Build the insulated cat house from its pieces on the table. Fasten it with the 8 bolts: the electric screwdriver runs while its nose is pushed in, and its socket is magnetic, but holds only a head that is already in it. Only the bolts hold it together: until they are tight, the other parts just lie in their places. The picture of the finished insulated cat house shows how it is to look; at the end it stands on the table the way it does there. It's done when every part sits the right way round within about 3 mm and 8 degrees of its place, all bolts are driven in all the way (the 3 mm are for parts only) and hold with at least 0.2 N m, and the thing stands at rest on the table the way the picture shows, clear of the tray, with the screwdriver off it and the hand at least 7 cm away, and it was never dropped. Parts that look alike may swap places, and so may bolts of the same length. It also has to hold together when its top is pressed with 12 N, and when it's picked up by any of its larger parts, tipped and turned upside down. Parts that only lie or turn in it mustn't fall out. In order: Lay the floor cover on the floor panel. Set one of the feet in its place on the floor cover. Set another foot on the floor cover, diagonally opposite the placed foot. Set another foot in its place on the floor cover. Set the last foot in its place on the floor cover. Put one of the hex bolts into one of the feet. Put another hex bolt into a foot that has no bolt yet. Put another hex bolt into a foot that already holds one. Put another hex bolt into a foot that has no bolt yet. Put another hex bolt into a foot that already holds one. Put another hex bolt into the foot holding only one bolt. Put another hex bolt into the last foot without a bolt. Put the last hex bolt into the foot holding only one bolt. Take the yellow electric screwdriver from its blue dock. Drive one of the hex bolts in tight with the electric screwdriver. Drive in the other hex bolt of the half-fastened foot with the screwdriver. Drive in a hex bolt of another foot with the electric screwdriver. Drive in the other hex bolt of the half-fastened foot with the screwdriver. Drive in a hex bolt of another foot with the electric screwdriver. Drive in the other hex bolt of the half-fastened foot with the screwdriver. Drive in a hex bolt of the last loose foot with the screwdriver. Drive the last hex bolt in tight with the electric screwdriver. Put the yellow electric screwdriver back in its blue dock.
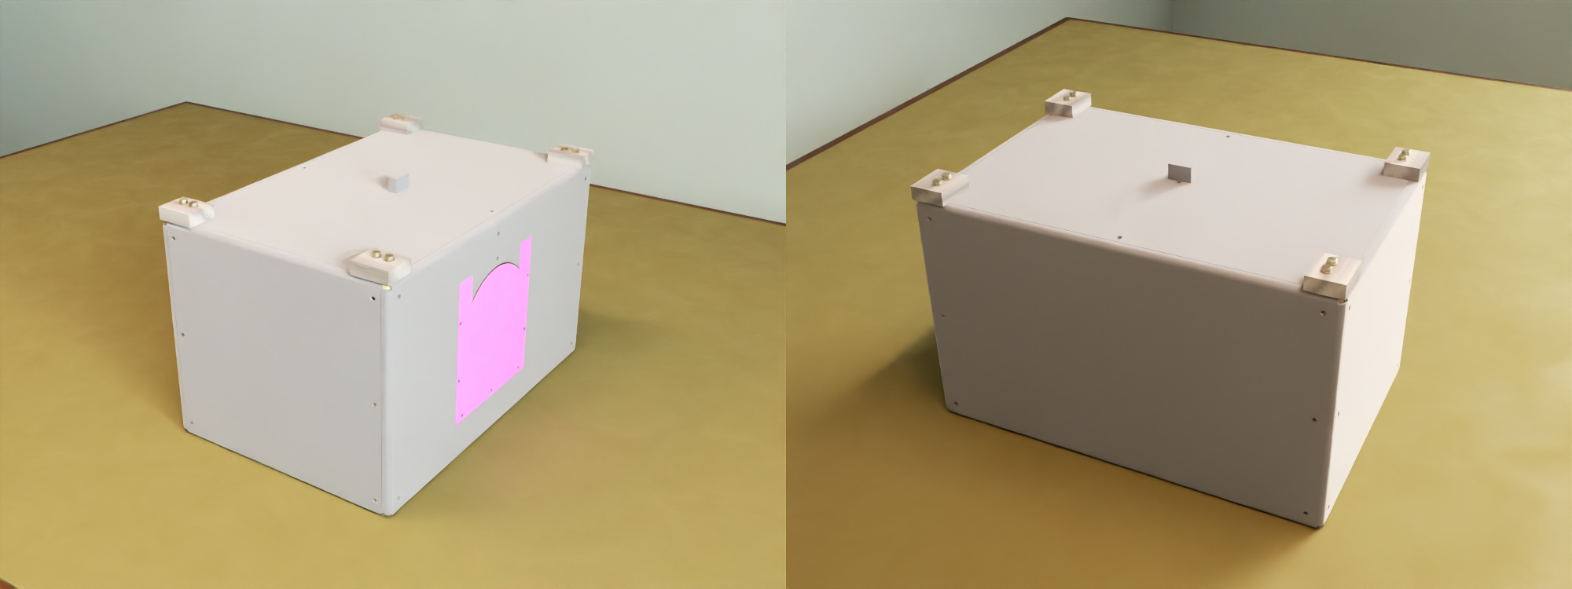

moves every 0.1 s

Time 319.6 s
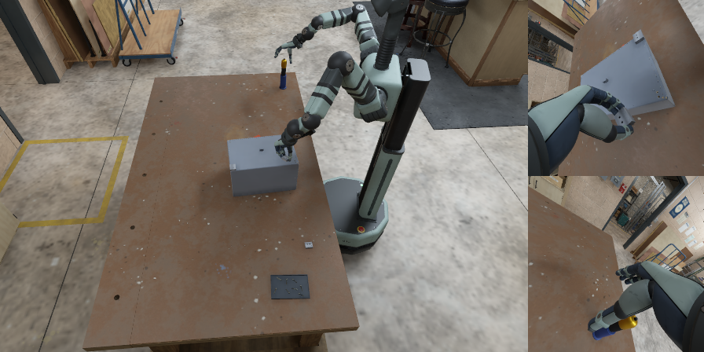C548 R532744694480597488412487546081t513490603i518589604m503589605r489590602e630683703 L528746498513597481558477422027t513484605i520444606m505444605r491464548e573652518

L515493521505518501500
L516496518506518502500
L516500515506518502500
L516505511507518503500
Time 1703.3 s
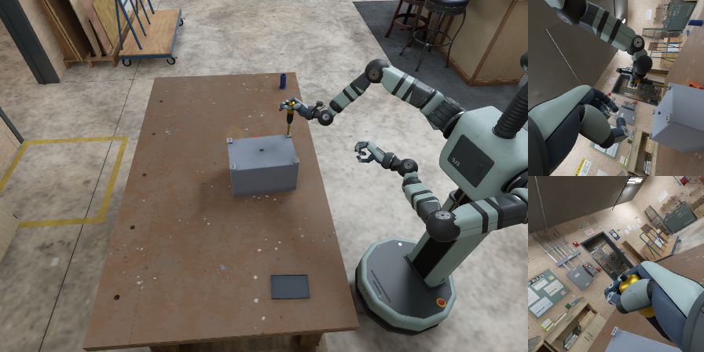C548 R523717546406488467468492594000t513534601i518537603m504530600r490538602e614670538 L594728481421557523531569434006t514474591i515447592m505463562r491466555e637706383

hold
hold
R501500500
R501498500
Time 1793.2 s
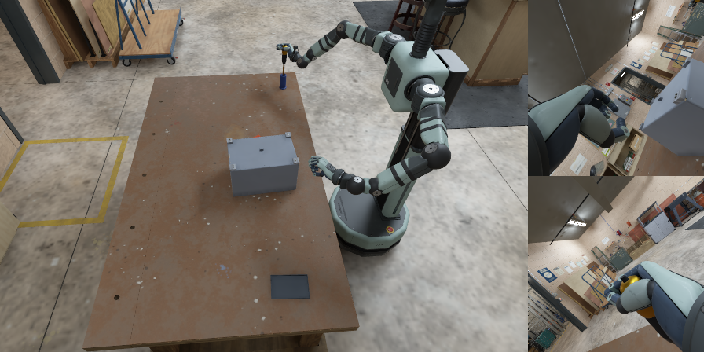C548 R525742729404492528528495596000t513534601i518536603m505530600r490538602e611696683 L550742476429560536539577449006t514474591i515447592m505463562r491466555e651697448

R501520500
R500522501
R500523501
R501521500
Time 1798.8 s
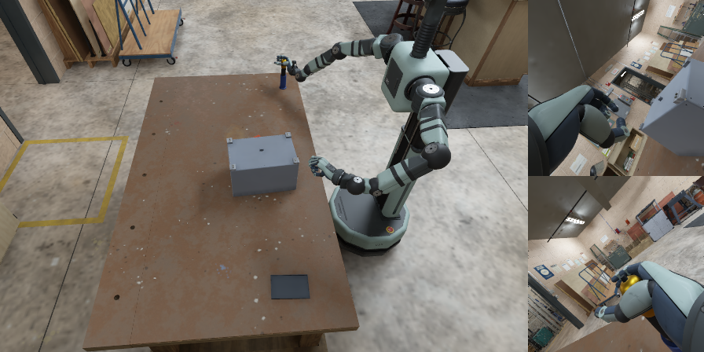C548 R525765730404493528528496596054t513504604i518570605m504570605r490568602e608719672 L550742476429560536539577449006t514474591i515447592m505463562r491466555e651697448

Rt500490500i500510500m500511500r500513500
Rr500509500
Rt500499500
hold
Rt500503500
Rt500503500
hold
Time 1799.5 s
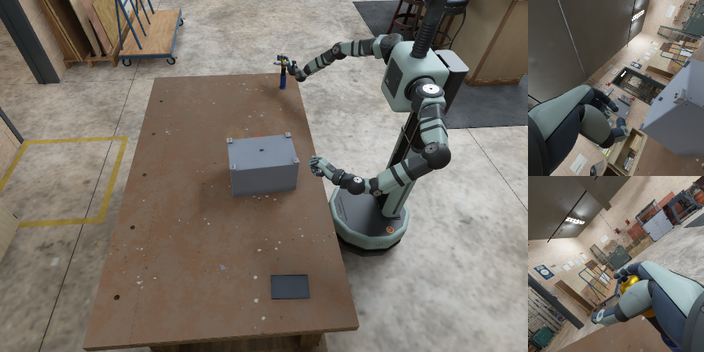C548 R525765730404493528528496596066t513500604i518578605m504579605r490579602e607719672 L550742476429560536539577449006t514474591i515447592m505463562r491466555e651697448

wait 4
R502499499
R504499498
R508499497
R515500496
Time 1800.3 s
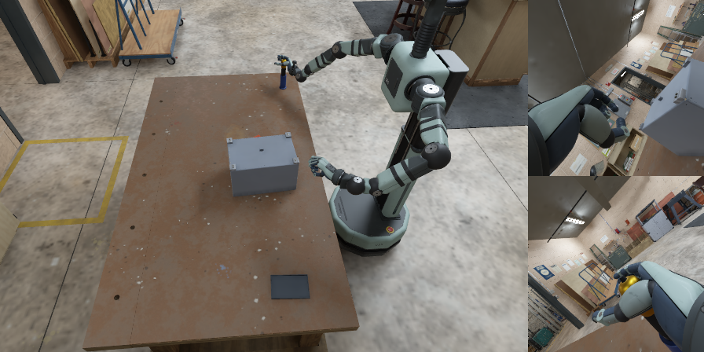C548 R526765729404493528528496596066t513500604i518578605m504579605r490579602e608718674 L550742476429560536539577449006t514474591i515447592m505463562r491466555e651697448

R522500494
R529501493
R534501491
R535502491
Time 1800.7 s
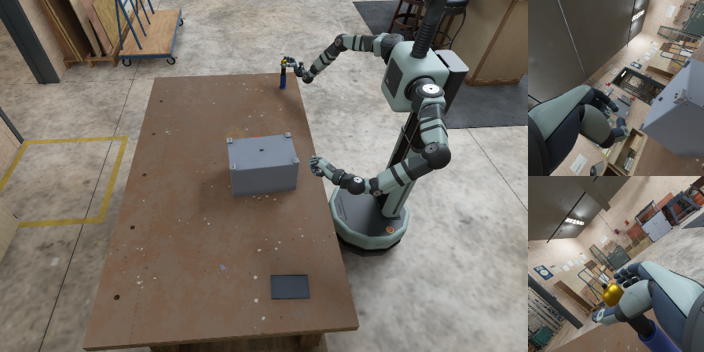C548 R537765726404493528528496596066t513500604i518578605m504579605r490579602e611710680 L550741476429560536539577449006t514474591i515447592m505463562r491466555e651697448

R533502491
R526501493
R519500495
R510499497
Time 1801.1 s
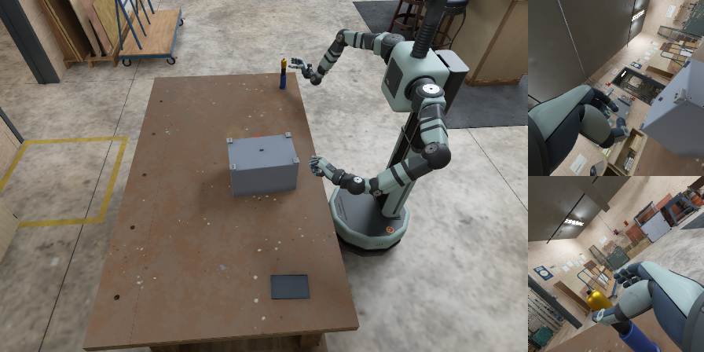C548 R548766723404493528528496596066t513500604i518578605m504579605r490579602e613706683 L550741476429560536539577449006t514474591i515447592m505463562r491466555e651697448

R504499499
hold
hold
hold
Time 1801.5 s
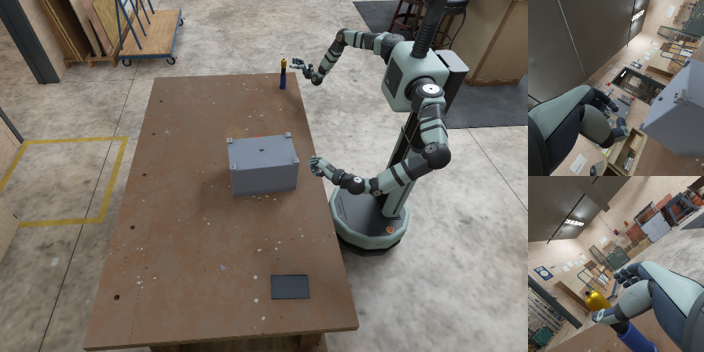C548 R549766723404493528528496596066t513500604i518578605m504579605r490579602e613706683 L550742476429560536539577449006t514474591i515447592m505463562r491466555e651697448

hold
hold
hold
hold
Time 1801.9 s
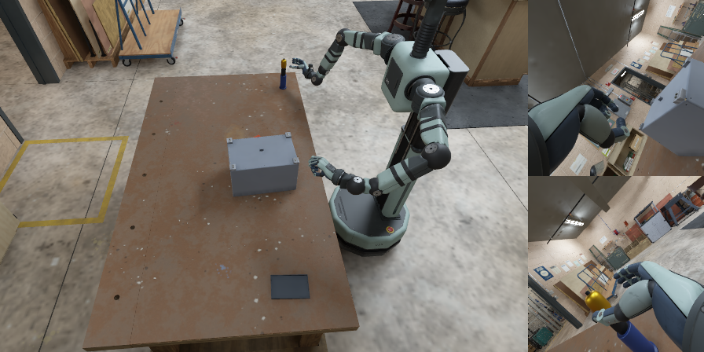C548 R549766723404493528528496596066t513500604i518578605m504579605r490579602e613706683 L550742476429560536539577449006t514474591i515447592m505463562r491466555e651697448

done
